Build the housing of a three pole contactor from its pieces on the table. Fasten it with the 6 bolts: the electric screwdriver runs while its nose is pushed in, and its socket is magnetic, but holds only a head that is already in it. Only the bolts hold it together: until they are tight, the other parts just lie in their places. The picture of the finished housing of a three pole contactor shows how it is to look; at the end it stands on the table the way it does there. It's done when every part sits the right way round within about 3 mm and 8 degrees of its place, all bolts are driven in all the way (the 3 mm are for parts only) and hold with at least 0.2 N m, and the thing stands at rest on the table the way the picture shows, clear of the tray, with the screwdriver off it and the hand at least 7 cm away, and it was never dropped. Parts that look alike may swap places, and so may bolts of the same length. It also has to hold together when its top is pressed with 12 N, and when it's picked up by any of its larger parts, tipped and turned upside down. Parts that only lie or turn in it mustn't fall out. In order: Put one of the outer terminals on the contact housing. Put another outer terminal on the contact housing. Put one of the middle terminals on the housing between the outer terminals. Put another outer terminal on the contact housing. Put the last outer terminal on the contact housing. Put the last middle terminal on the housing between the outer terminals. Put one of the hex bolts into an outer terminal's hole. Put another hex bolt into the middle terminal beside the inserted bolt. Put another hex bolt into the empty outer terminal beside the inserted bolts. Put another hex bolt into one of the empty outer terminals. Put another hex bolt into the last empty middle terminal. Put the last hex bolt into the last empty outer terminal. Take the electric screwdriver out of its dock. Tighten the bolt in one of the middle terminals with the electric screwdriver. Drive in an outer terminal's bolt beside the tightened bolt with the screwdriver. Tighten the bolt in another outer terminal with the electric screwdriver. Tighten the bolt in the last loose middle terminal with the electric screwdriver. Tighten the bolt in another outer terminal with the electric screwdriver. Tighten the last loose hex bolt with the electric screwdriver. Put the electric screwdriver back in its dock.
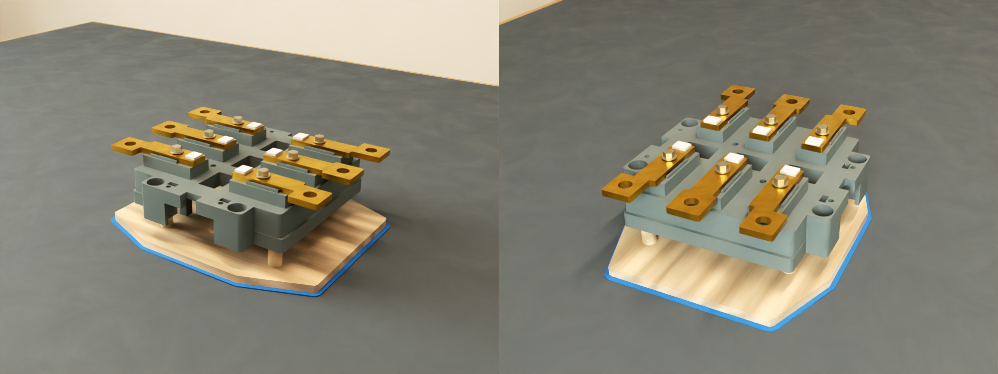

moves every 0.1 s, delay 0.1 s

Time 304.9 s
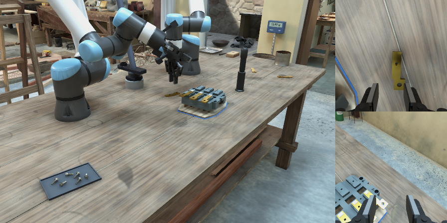C525 R521567518588548496506480402040 L508611578499600500449500586034

R531500511476483480500
R530502511476485480500 L500500500
R528504511476486480500
R527507511476487481500
R525508509478489482500
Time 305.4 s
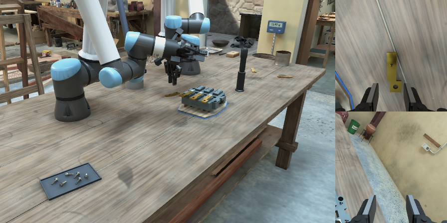C525 R538567524598516509517431429040 L507612579500600501451499587034

R520509506482491484500
R513508504487493488500
R508505502493496493500
R504503501
hold
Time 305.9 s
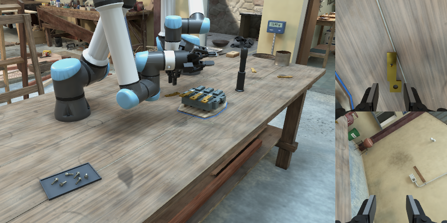C525 R546570526598500519509413452040 L507612579499600501451499587034

R500500500500500500500
hold
hold
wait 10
L500504500
L500510500
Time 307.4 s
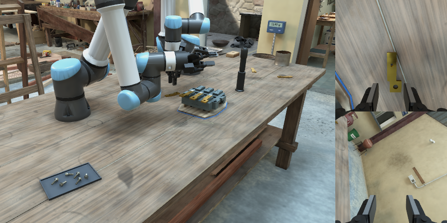C525 R546570526598499519509413451040 L507612579499600501451499587034

L500519501
L499527500
L499527500
L499523500
L499516500
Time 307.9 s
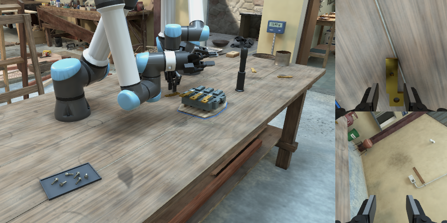C525 R546570527598500519509413451040 L507623579499600501451499587034

L499510500
L500505500
hold
hold
L500500500500500500474
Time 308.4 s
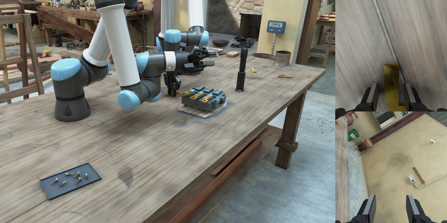C525 R546570526598499519509413451040 L507628579499600501451499587034

hold
hold
hold
hold
hold
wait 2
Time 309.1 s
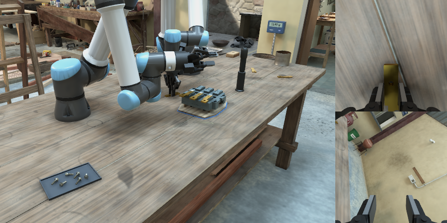C525 R546570526598499519509413451040 L507628579500600501451499587017

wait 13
L500500500
L499496500
L499489499502499502500
L501479498505497505500
L503473495510494508500
L506472492517490513500
L510471488521487517500
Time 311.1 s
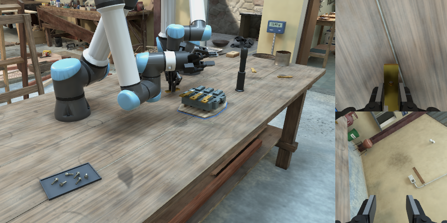C525 R546570526598499519509413451040 L507619578491599511446486583017

L516471485522485520500
L521472481522483521500
L524473477521482521500
L527473474521481521500
L529475473520480520500
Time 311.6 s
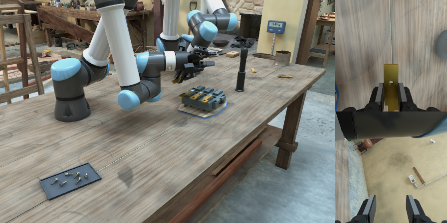C525 R546570527598500519509413451040 L515605570456582535438443555017

L531476472519479520500
L532477471518479520500
L534477469517479519500
L535478469516480518500
L536478467516480518500
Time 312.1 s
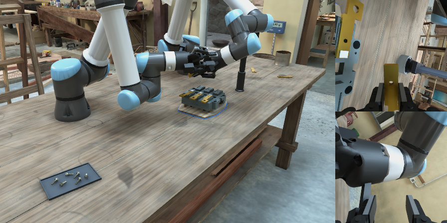C525 R546570526598500519509413452040 L533590553417546531453412504017

L538480467515480517500
L539482467514480516500
L540484466514479516500
L538487466514479515500
L533489467513480514500
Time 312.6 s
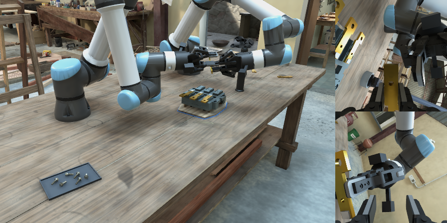C525 R546570526598500519509413451040 L551581536402518508480407470017

L526490469511482513500
L516493475509485511500
L508497484506490507500
L503500493503495504500
hold
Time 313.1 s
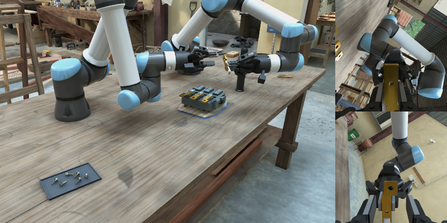C525 R546570527598499519509413451040 L562576522402500482509413451017

hold
hold
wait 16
R501500500
R505500500
R511500501501499499500
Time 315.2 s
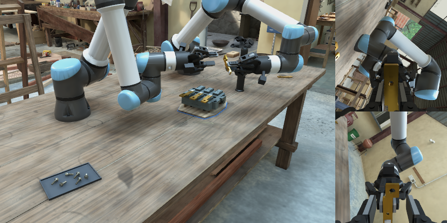C525 R547570526598499519509413451040 L562576521402499481510414451017

R517500502501498499500
R519500502501498499500
R517500502
R512500502
R507500501
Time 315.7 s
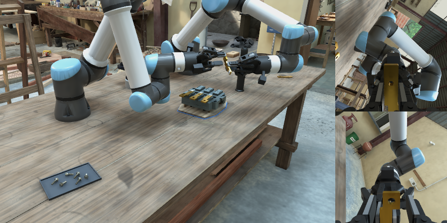C525 R555570527598498521509414450040 L562576521402500481510414451017

R503499500
hold
hold
R500500501500500500472
hold
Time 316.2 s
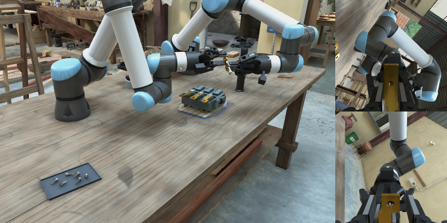C525 R557570527598498521509414450039 L562576522402499481510414451017

R500500500
hold
hold
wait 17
L500500500500500500517
hold
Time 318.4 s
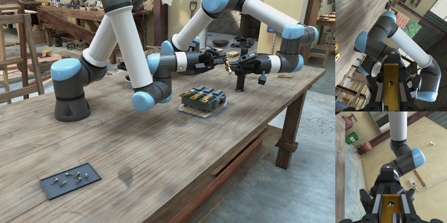C525 R557570527598498521509414450023 L562576521402500481510414450021

hold
hold
hold
L502500501
R499500500 L506500502
R497500500 L514500505500500499500
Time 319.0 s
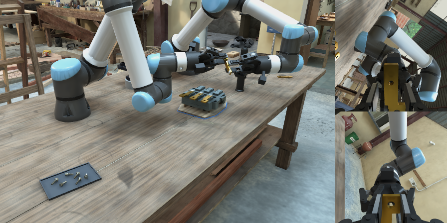C525 R557570527598498521509414450023 L563576522402500481510414450035

R496500501501500502500 L522499510500500498500
R498500506504501508500 L529496517500500497500
R501502511506502515500 L534494524500500495500
R506506518507504522500 L537495531501501492500
R510512522508505528500 L536498535502501490500
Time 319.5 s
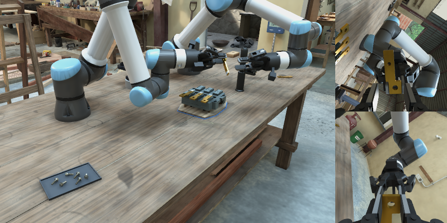C525 R556571531597510520520419444023 L578575530402505480505413450035

R510517523507505532500 L536501537502500490500
R508521522505504533500 L536503538503500489500
R508523522503504534500 L537506538504500489500
R507524522500503534500 L537507537504499488500
R506524521497502534500 L536508537504498488500
